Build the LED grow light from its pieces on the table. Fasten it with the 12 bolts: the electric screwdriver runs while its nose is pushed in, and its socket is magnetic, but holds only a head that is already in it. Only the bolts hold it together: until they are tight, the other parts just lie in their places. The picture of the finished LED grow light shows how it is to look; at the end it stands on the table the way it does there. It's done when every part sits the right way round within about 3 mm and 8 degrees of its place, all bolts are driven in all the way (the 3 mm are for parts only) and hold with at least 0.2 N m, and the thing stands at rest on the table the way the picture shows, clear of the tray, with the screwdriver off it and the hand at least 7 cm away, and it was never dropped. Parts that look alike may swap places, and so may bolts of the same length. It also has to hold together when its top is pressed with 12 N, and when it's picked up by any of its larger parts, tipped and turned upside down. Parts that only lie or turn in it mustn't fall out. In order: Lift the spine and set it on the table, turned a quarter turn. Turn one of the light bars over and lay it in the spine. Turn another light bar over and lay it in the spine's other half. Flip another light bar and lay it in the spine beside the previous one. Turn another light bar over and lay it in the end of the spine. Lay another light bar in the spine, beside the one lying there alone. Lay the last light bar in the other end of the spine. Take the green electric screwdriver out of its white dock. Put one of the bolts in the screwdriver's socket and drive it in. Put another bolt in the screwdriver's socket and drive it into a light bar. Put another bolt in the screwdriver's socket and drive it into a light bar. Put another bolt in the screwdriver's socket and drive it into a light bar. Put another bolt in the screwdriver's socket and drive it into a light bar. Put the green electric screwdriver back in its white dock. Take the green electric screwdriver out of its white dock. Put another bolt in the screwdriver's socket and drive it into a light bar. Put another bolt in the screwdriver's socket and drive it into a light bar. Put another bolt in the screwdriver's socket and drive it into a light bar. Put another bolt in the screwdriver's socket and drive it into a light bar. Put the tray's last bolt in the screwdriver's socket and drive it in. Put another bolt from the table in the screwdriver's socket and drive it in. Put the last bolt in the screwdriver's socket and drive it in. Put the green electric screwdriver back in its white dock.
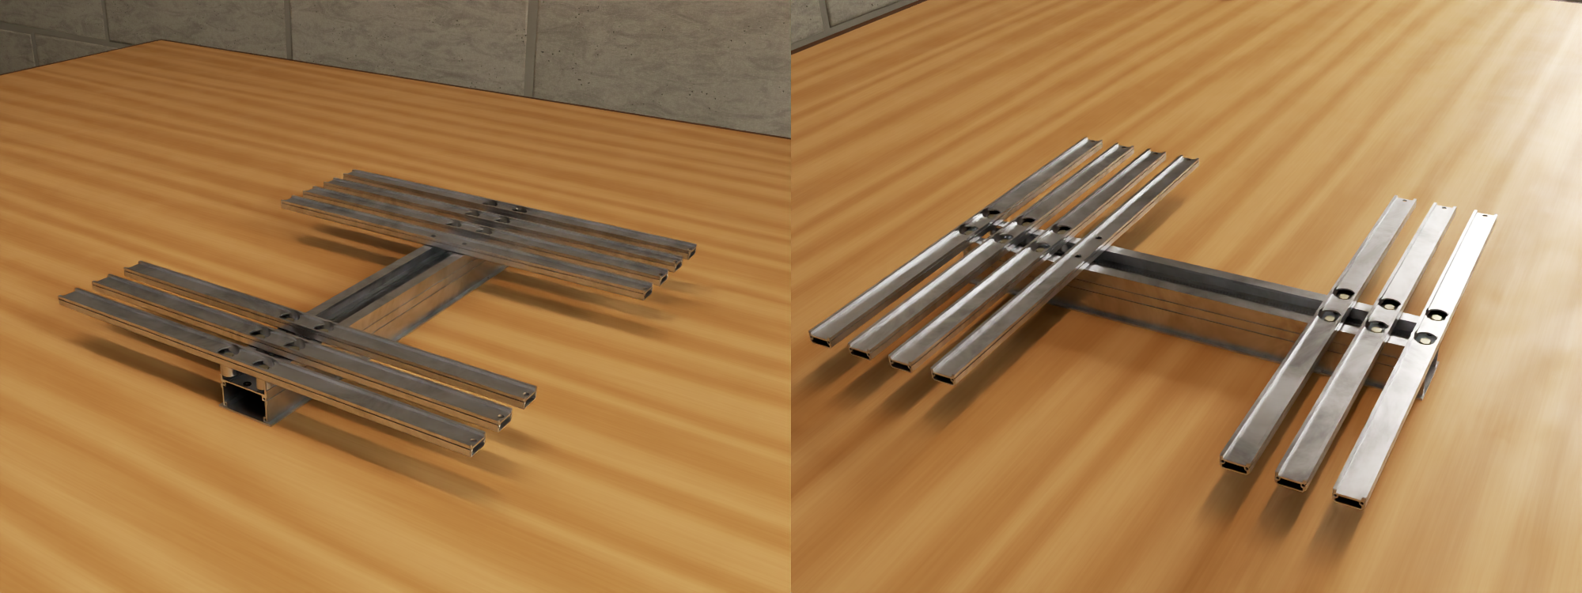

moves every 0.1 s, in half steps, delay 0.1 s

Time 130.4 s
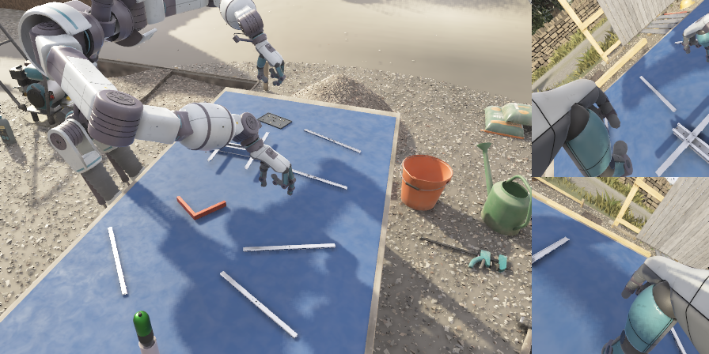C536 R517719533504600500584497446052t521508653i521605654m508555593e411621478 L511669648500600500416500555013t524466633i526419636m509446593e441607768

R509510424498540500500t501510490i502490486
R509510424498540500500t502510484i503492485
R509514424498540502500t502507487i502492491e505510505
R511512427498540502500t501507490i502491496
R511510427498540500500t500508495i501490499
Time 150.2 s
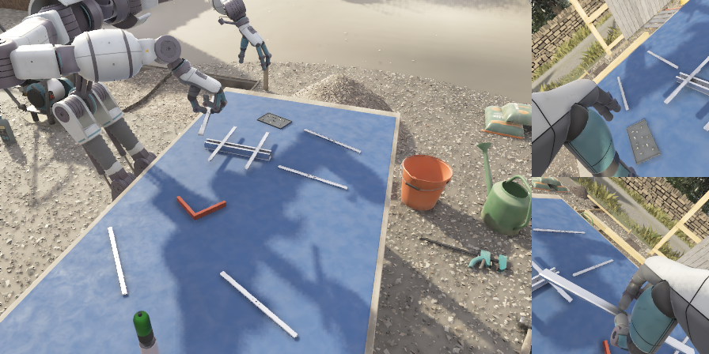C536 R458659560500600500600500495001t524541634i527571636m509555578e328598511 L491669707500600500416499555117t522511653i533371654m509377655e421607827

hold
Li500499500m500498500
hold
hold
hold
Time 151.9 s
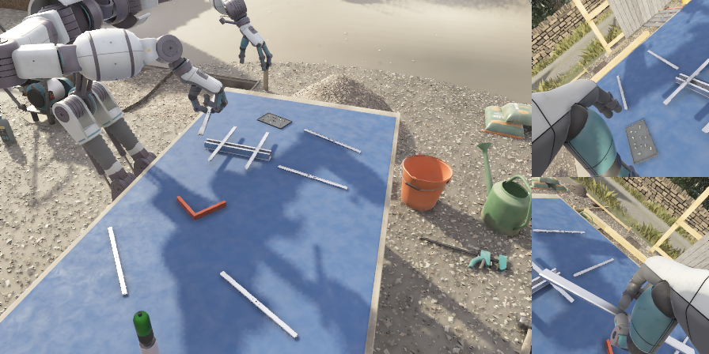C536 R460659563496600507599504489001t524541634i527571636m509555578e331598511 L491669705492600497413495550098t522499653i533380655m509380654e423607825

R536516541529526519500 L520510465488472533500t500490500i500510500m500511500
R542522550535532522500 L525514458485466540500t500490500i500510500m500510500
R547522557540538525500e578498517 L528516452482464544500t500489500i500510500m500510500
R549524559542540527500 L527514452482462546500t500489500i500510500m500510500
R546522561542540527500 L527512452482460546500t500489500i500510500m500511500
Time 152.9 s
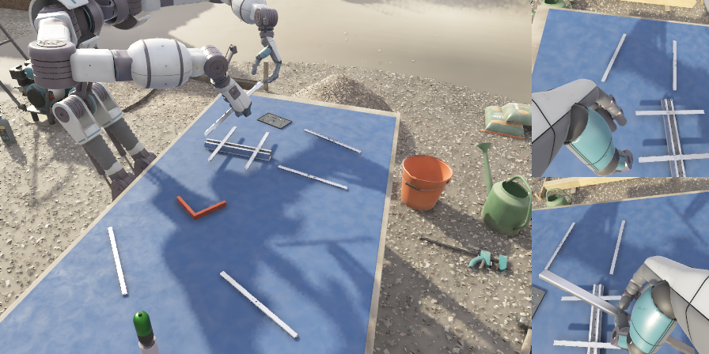C536 R481670595485563576562566458001t524542634i527571636m509555578e364603519 L501675680443562446425434503045t521474653i533409655m509409655e444612805

R540530564544540526500 L519522450482460548500t500493499i500504499m500503499
R540528564542540526500e537536519 L521518451482460546500m500505499
R538530563542540525500 L518518452480460545500t500494499i500504499m500504499
R538528565544540526500 L516518452480460545500t500496500i500503500m500504500
R536530565544540528500e529548519 L514522454482460548500t500497500i500503500m500503500
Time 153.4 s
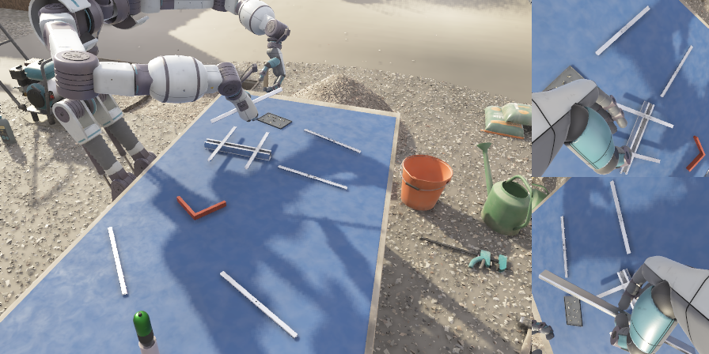C536 R492675612505528596531591472001t524542634i527571636m509555578e374614524 L506678666448527419459409496029t522465652i533416654m509416654e449621797

R537528567542538525500 L514518452482460546500t500497500i500503500m500503500
R534524561539536523500 L514516456483464542500t500505501i500499501m500499501
R527524553533532520500 L509516461484468536500e504526487
R522514538526524515500 L507510471487476528500
R514510527518516511500 L505506481493482519500i500499500
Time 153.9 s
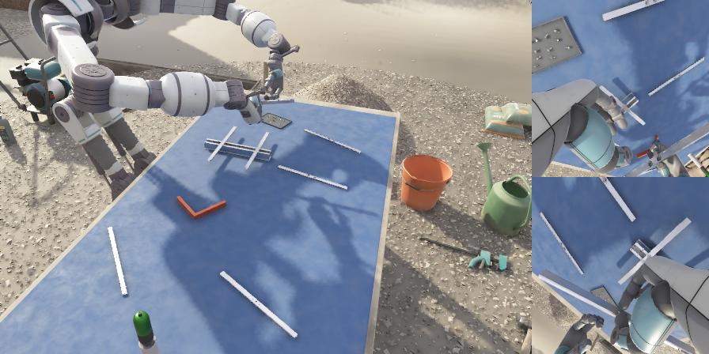C536 R500679625526504596510599494001t524542634i527571636m509555578e380624529 L509680656465503406489401501033t522469653i533416655m509415655e450628793

R506504513509510506500 L502506490496490510500
hold
hold
R500500498500500500500 L500500500500500500500
hold
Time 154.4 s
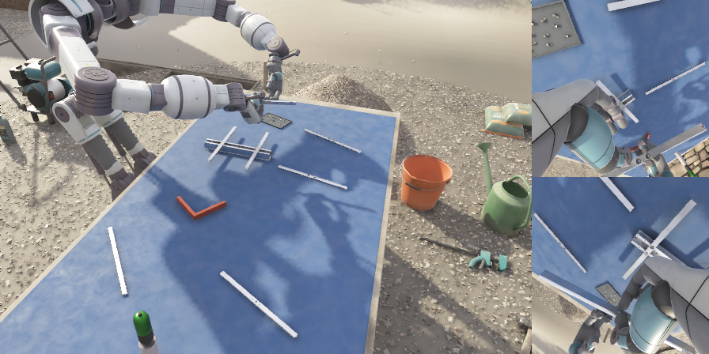C536 R501680627530500595507600497001t524542634i527571636m509555578e380626529 L510681655470500405493400502034t521469653i533415655m509415655e450629793

hold
hold
R500500502
hold
hold
hold
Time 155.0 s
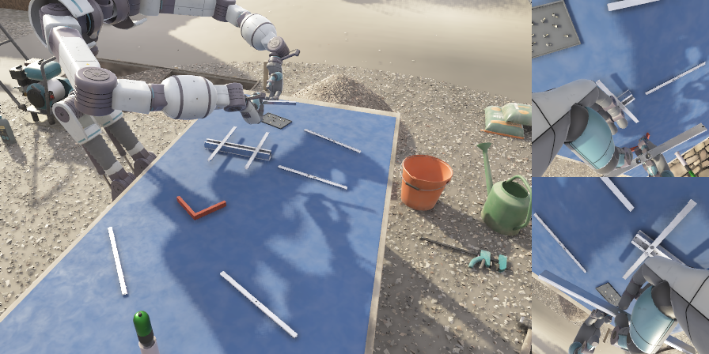C536 R501680627530500595507600497001t524542634i527571636m509555578e380626529 L510681655470500405493400502034t521469653i533415655m509415655e450629793

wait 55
L494500497
L489500492
L477500482500498500500
L465500470498496500500t500499500i500501500
L451500457498496498500
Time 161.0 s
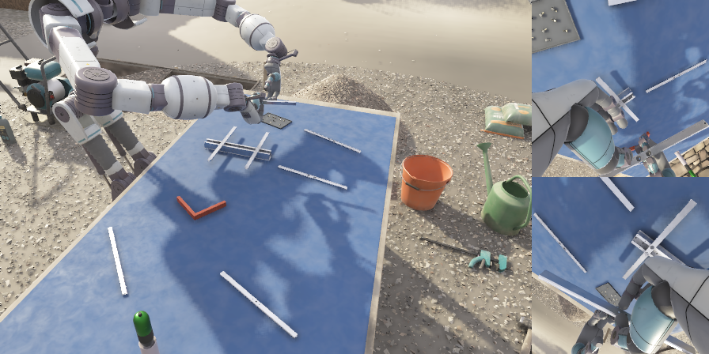C536 R501680627530500595507600497001t524542634i527571636m509555578e380626529 L505681650471499404493400503033t521469653i533415655m509415655e450629793

L442500449498494498500
L442498449e505488495
L445498452500496498500
L458498460500496498500
L469502466
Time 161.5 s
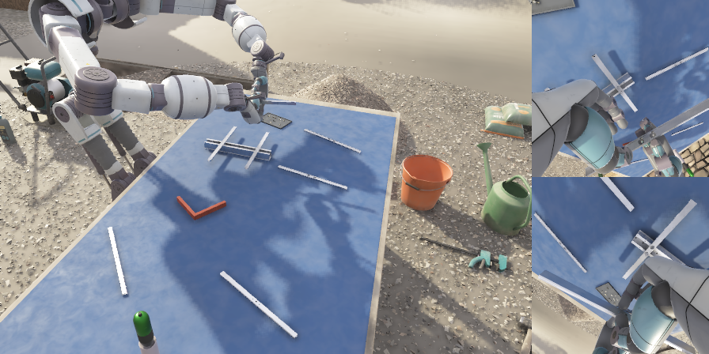C536 R501680627530500595507600497001t524542634i527571636m509555578e380626530 L492681639474500403491400503032t522468653i533416655m509415655e451627791

L484500473
L490500474
L496500477
L495500479
L496500485
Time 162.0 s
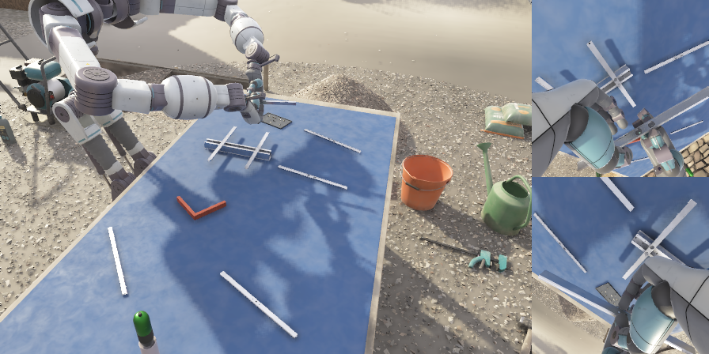C536 R501680627530500595507600497001t524542634i527571636m509555578e380626530 L490681632475500403491400503032t522468653i533416655m509415655e453628788

L497500491
L499500496
hold
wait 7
Lt500497500i500503500m500503500
Lt500495500i500505500m500505500
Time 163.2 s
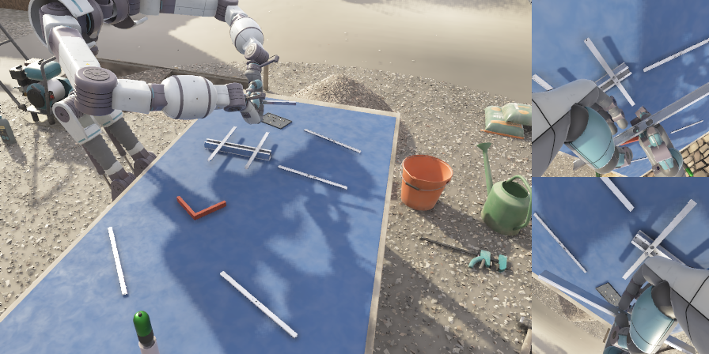C536 R501680627530500595507600497001t524542634i527571636m509555578e380626530 L489681631475500403491400503032t522468653i533416655m509415655e454628787

Li500505500m500505500
Lt500496500i500505500m500505500
Lt500496500i500505500m500505500
Lt500496500i500505500m500505500
Lt500496500i500505500m500506500
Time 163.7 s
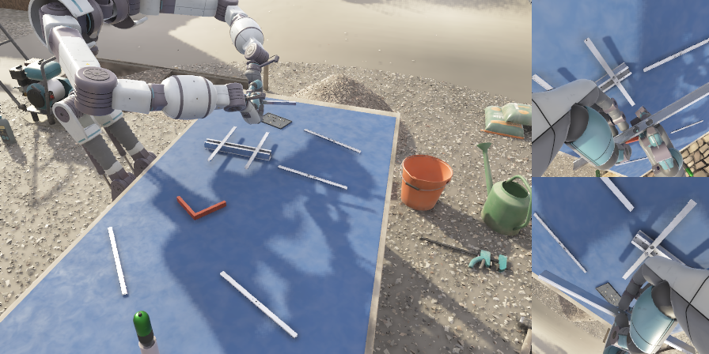C536 R501680627530500595507600497001t524542634i527571636m509555578e380626530 L489681631475500403491400503017t522461653i534424655m509424655e454628787

Lt499496500i500506500m500506500
Lt499500500i500503500m500503500
Lt500495499i500502499m500502499
Lt501489497i499504498m500503498
Lt501484495i499506497m500505496
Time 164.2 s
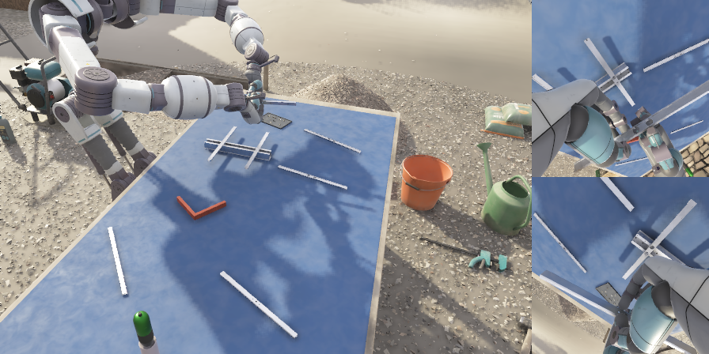C536 R501680627530500595507600497001t524542634i527571636m509555578e380626530 L489681631475500403491400503012t522460654i534428655m509428655e454628787

hold
Lt501485496i499508498m499508497
hold
hold
hold
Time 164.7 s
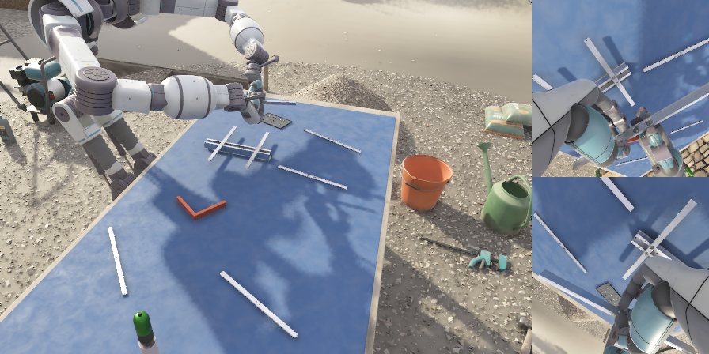C536 R501680627530500595507600497001t524542634i527571636m509555578e380626530 L489681631475500403491400503010t522458653i534428655m509428655e454628787

Lt502485495
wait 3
Li498508497
Rt501505498i501496498
Rt500502499i500498499
Rt500499500i500501500 Lm500507497
hold
Rt500499500
Rt500498500i500502500m500500502
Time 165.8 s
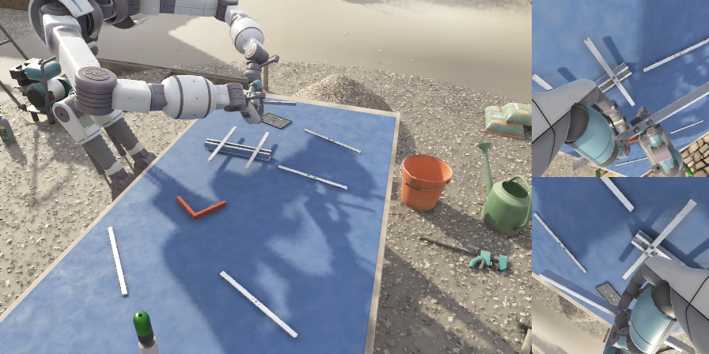C536 R501680627530500595507600497002t524541634i527572636m509555578e380626530 L489681631475500403491400503010t522458653i534428655m510428655e454628787

Rt500495500i499506500m500499507
Rt500492500i499509499m500500507
Rt500495500m500500507
Rt500498500m500500507
Ri500502500m500499506
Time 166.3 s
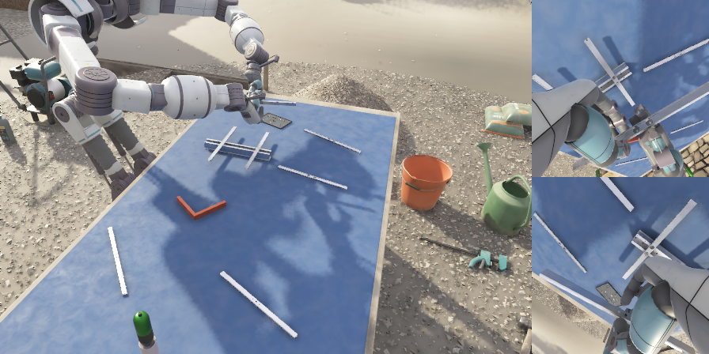C536 R501680627530500595507600497013t524534634i526581635m509555588e380626530 L489681631475500403491400503010t522458653i534428655m510428655e454628787

Rm500500504
Rm500500502
hold
Lm499507497
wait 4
Lt502485496
hold
hold
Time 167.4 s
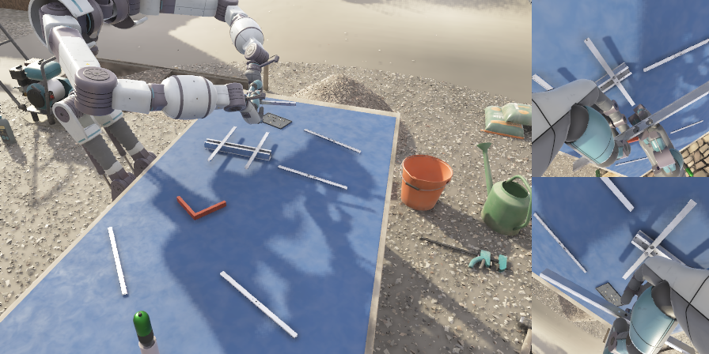C536 R501680627530500595507600497014t524534634i526582635m509554593e380626530 L489681631475500403491400503010t522458653i534428655m509428655e454628787

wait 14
R499500494 L501500504
R496500487 L504500513
R492500474 L506500523
R488500463e480496486 L509500532498502498500
R482500448 L508502536499508492500
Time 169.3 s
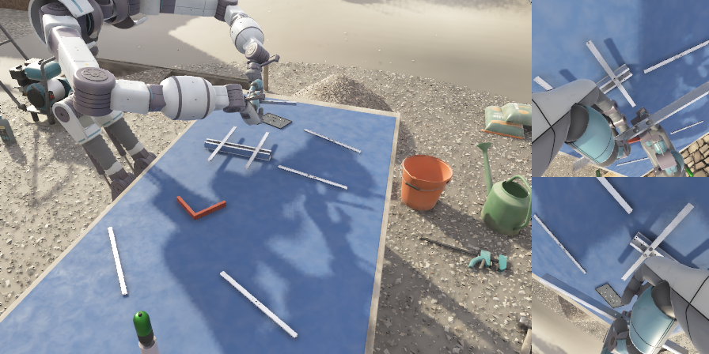C536 R500680622530500595507600497014t524534634i526582635m509554593e377626528 L490681635475500403491400503010t522458653i534428655m509428655e452628790

R480498440 L506504536503514484500e491496519
R475496435496494497500 L502504525504522474500
R472494436489488492500 L494506511506530466500
R467492442480482488500e471476481 L490508500507538461500
R464488447472476483500 L487508492507542457500
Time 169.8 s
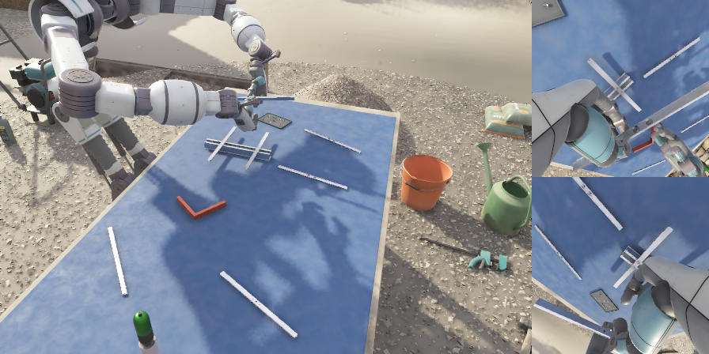C536 R494679608526504597510599493014t524534634i526582635m509554593e368624523 L490683641459509409472404503010t522458653i534428655m509428655e452628791

R459484454467468478500 L484508489506544454500e517488474
R457484456462464475500 L484508487506542452500
R454482460458460475500 L482508487506542452500
R452484461456460474500 L480510486508542453500
R454484462456460472500e470458485 L480508488508544455500
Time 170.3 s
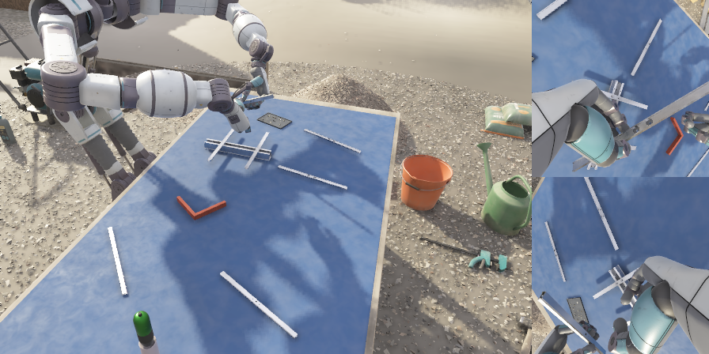C536 R482677597501532595535588469014t524534634i526582635m509554593e361615519 L485686639437535431439422516010t522458653i534428655m509428655e456625785

R454482462458460473500 L480506486508544453500
R452482461458460474500 L478508486508542453500e514480476
R451482463456460474500 L478508486506542452500m499506497
R451482465456460472500 L476506486506542454500
R449484467458460473500 L474512487508544455500e512480478
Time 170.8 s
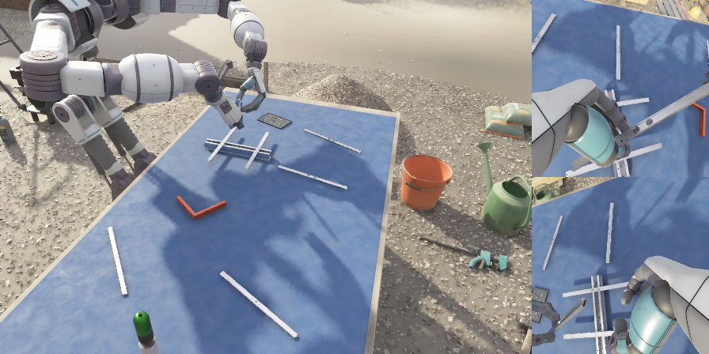C536 R468674585483570569570558458014t524534634i526582635m509554593e351606515 L479690637438569462422453541010t522458653i534428655m509428654e459621779

R447482467458462474500 L474508487508544453500
R447482465458462475500 L474508487508542453500m500506498
R445486466458460475500 L471512489508542455500
R445486468458460475500 L472510487506542454500
R447486469458462475500 L472510487506544454500e510484479
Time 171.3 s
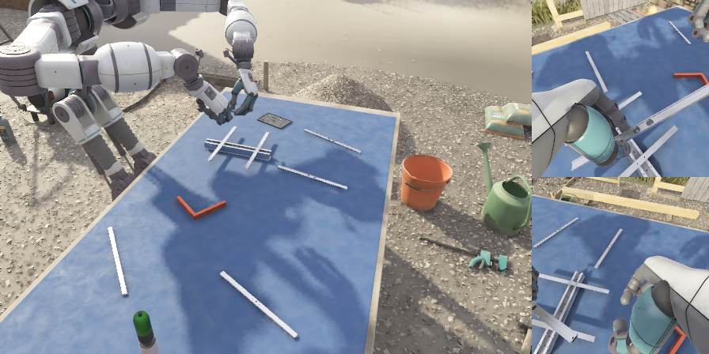C536 R456671575484592537591528469014t524534634i526582635m509554593e335603511 L474693635459590485427478565010t522458653i534428655m509428655e461617773

R447490469460464475500 L469512489508544455500
R454490472465468478500 L471512489505544456500
R461492477473472481500 L471512489504546462500
R474496483482480489500 L471516491503550470500e504490487
R484498489489488494500 L475518492502554478500
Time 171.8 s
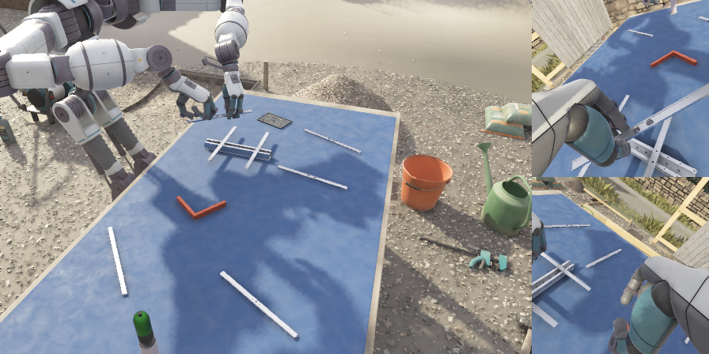C536 R444669567499600503600501493014t524534634i526582635m509554593e318604510 L467697633494600500458498591010t522458653i534428655m509428655e463614769

R495498495494496497500 L477518492500558488500
R498502498 L477520494499560496500t502485495e507474481
R500500500500500500500 L477514492498562500500
L479514492500562502500
L479514492500562502500
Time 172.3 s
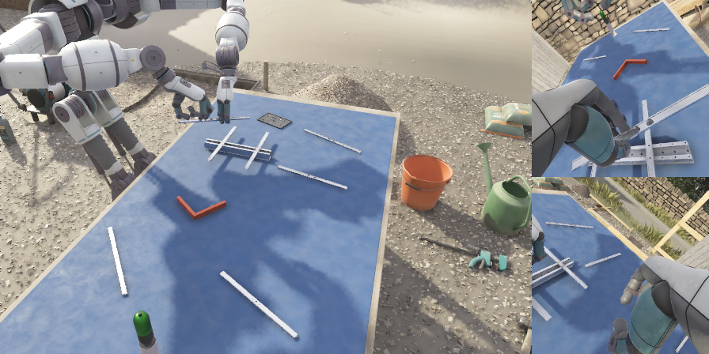C536 R443668566500600500600500495014t524534634i526582635m509554593e317604510 L462702631501600500510500600010t522458653i534428655m509428655e465609764

L477516492500562502500
L477516492501564504500
L477516490501564504500
L477516490502564502500e506544450
R500500498 L477518492502564502500
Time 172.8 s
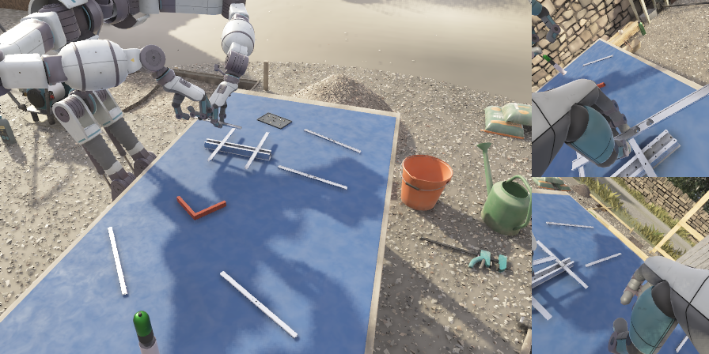C536 R443668566500600500600500495014t524534634i526582635m509554593e317604510 L456705629501600500557500582009t522458653i534428655m509428655e466621755

L477514492502564500500e508528439
L475516492502564502500
L477514490502564500500e506516428
L477516490502564500500
L475516490502564500500e503508423
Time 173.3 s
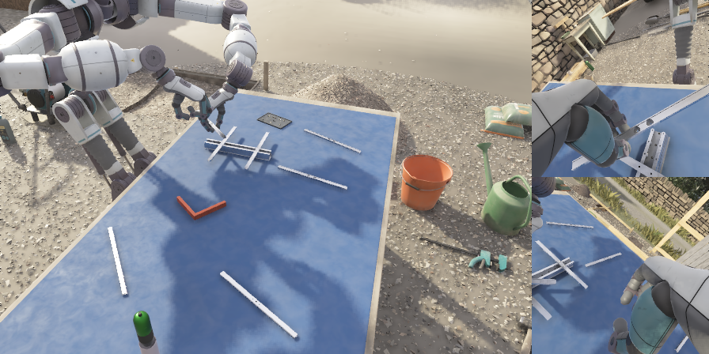C536 R443668566500600500600500495014t524534634i526582635m509554593e317604510 L451709627501600499592500539009t522458653i534428655m509428655e468627739

L475518492502564500500
L477516492502562500500
L479518492504558501500e496504426
L481526493504550499500
L487530494502540498500
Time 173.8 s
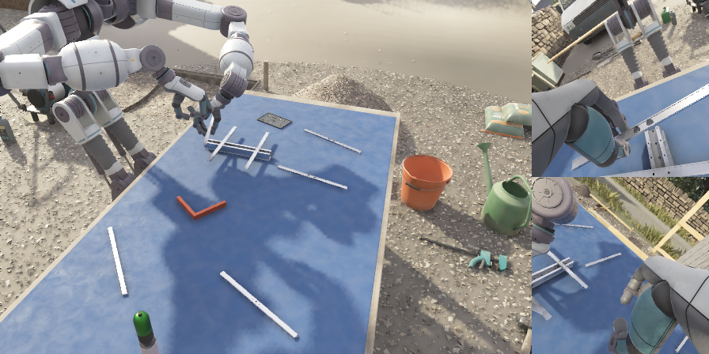C536 R443668566500600500600500495014t524534634i526582635m509554593e317604510 L445714625499600499599501487009t522458653i534428655m509428655e467629722

L490534496502526498500
L496530499502514498500
L498524502502506500500m499507497
L500518502500502500500e499504494
hold
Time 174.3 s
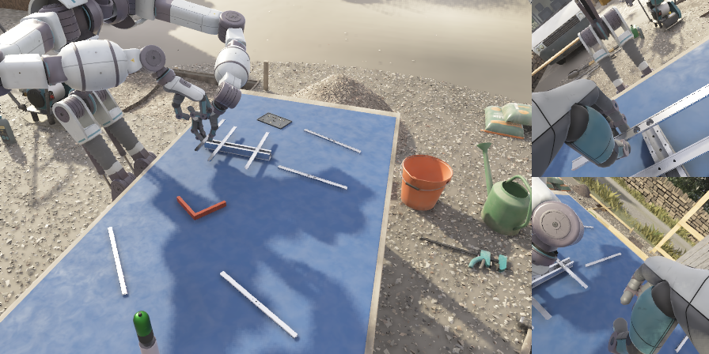C536 R443668566500600500600500495014t524534634i526582635m509554593e317604510 L443721625499600500595501470009t522458653i534428655m509428655e466633717

hold
hold
L500500500
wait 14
Lt501486496
hold
hold
hold
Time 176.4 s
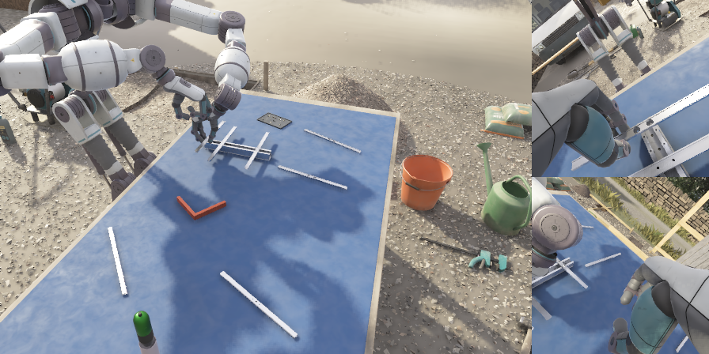C536 R443668566500600500600500495014t524534634i526582635m509554593e317604510 L443722625500600500595500470010t522458653i534428655m509428655e466633717

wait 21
L500502500
L500506500502500500500
L500514500504502501500
L498520500506502501500
L498522500506502501500
L500522500506500499500
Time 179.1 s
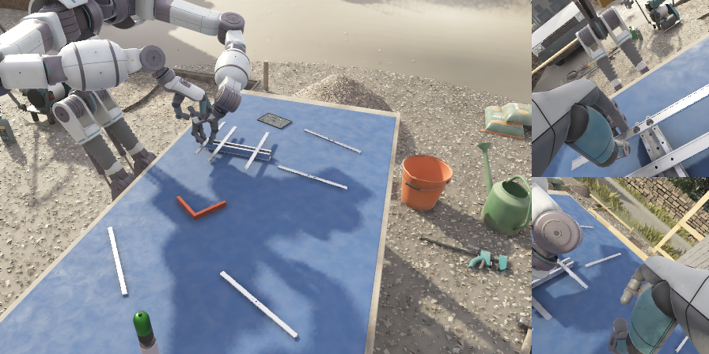C536 R443668566500600500600500495014t524534634i526582635m509554593e317604510 L443726625499600503595502469010t522458653i534428655m509428655e465635714

L502518500
L500514500
L500510500
L500508500
L500504500
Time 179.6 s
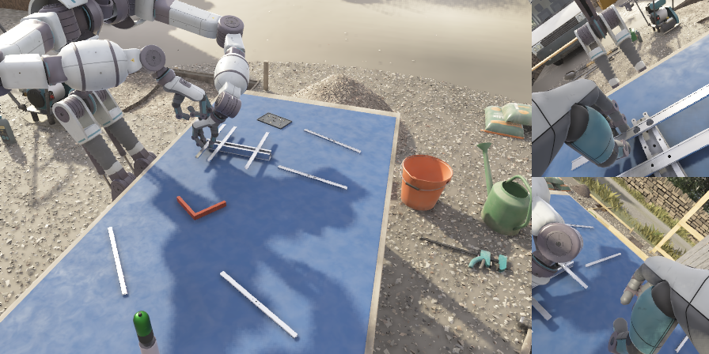C536 R443668566500600500600500495014t524534634i526582635m509554593e317604510 L443729625500600505595502469010t522458653i534428655m509428655e465637713

L500502500
Lm500506497
hold
hold
hold
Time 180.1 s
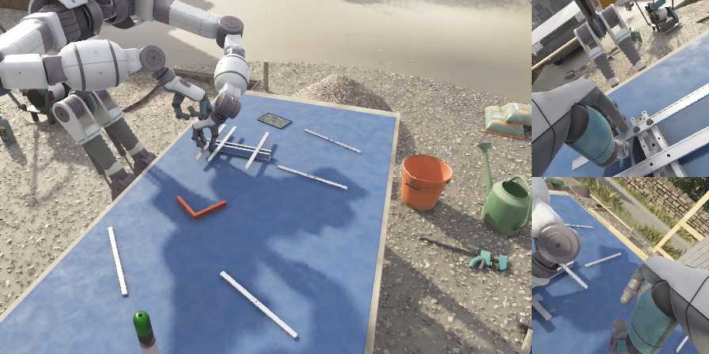C536 R443668566500600500600500495014t524534634i526582635m509554593e317604510 L443730625500600505595502469009t522458653i534428655m509428654e465637713

Lm499506498
hold
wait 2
Lt501490497i499506498m500505498
Lt500497499i500502499m500501499
Lt500501500i500499500m500499500
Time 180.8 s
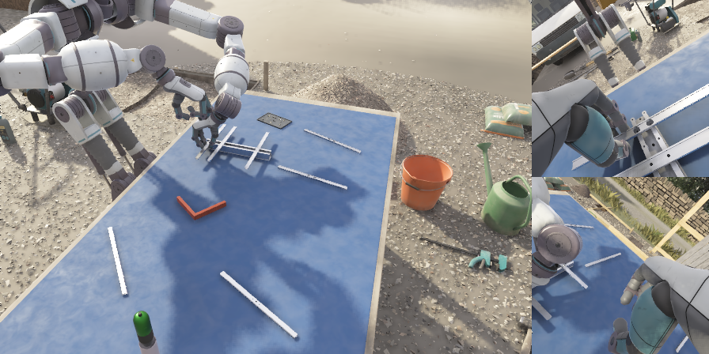C536 R443668566500600500600500495014t524534634i526582635m509554593e317604510 L443730625500600504595502469010t522459653i534428655m509428655e465637713

hold
Li500499500m500499500
Lt500501500i500499500m500499500
Lt500503500i500496500m500496500
Lt500507500i500493500m500493500
